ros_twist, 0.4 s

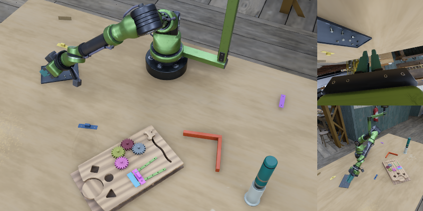R 286 -369 73, 2 -75 -66, 100 -1 4, 12. Camera 936 397 993, -57 -26 -78, -42 91 0

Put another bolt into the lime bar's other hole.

twist: {linear: {x: -0.068, y: -0.141, z: 0.006}, angular: {x: -0.17, y: 0.08, z: 0.19}}
gripper: {position: 0.012}
